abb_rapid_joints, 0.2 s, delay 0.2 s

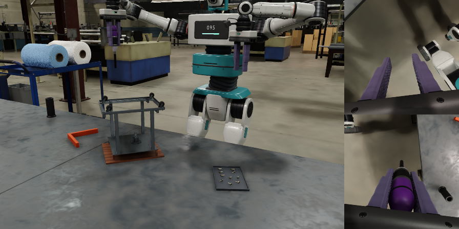R joints 121 52 -103 76 -74 106 -52, 497 -373 379, 1 0 -100, 97 -23 1, 33. L joints 120 63 -104 128 -71 92 37, 335 249 279, 0 0 -100, -45 -89 0, 43. Torso joints 378. Base. Camera 1629 724 459, -80 -53 -29, -55 84 0
T_ROB_R: MoveAbsJ [121.4,51.8,-102.8,76.0,-74.5,106.3,-52.1], vmax, fine, tool0;
T_ROB_R: g_MoveTo 32.7;
T_ROB_L: MoveAbsJ [120.4,63.3,-103.5,128.4,-71.0,92.4,37.0], vmax, fine, tool0;
T_ROB_L: g_MoveTo 43.0;
Set_torso [377.6];
Set_base [0.0,0.0,0.0];

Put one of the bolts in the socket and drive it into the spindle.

T_ROB_R: MoveAbsJ [121.2,50.3,-103.5,74.5,-74.0,106.0,-52.9], vmax, fine, tool0;
T_ROB_R: g_MoveTo 22.7;
T_ROB_L: MoveAbsJ [119.9,64.0,-103.6,128.7,-71.5,92.5,37.1], vmax, fine, tool0;
Set_torso [380.1];
Set_base [50.4,1.6,5.9];
